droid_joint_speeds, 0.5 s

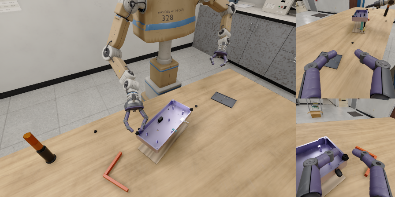R joints 4 34 -18 80 20 -20 129, 535 -509 169, 89 -32 -31, -34 -94 1, 29, tips 0 -23 146, 0 23 147. L joints 11 70 -66 110 11 17 132, 338 221 191, 55 -78 -31, -82 -57 0, 39, tips 0 28 146, 0 -28 147. Torso joints 606. Base. Camera 911 -650 717, -65 35 -68, 49 87 -2

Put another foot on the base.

[-0.01, 0.00, -0.01, 0.05, -0.01, -0.02, -0.02, 0.77, 0.000, 0.000, 0.000, 0.000, 0.000, 0.000, 0.00, 0.00, 0.00, 0.00, 0.00, 0.00, 0.00, 0.69, 0.000, 0.000, 0.000, 0.000, 0.000, 0.000, 0.000, 0.000, 0.000, 0.000]
